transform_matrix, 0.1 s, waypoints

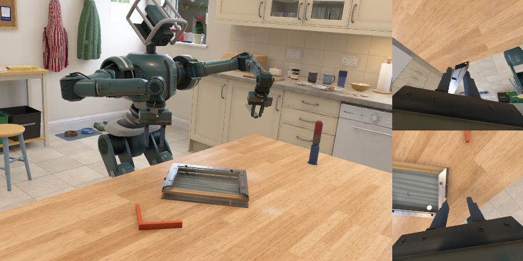R 437 -332 182, 0 1 -100, -55 -84 -1, 43. L 429 339 199, -32 34 -89, -72 -69 -1, 28. Base. Camera 1401 -1216 614, -63 72 -28, 74 67 7
right matrix: 0.838 -0.546 0.002 0.437 -0.546 -0.838 0.006 -0.332 -0.002 -0.006 -1.000 0.182; gripper: 0.043
left matrix: 0.617 -0.720 -0.318 0.429 -0.636 -0.694 0.337 0.339 -0.463 -0.006 -0.886 0.199; gripper: 0.028
base: 0.000 0.000 0.000

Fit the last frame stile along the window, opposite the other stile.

right matrix: 0.831 -0.556 0.002 0.439 -0.556 -0.831 0.006 -0.327 -0.002 -0.006 -1.000 0.183; gripper: 0.047
left matrix: 0.634 -0.703 -0.322 0.432 -0.619 -0.711 0.333 0.332 -0.463 -0.012 -0.886 0.201; gripper: 0.000
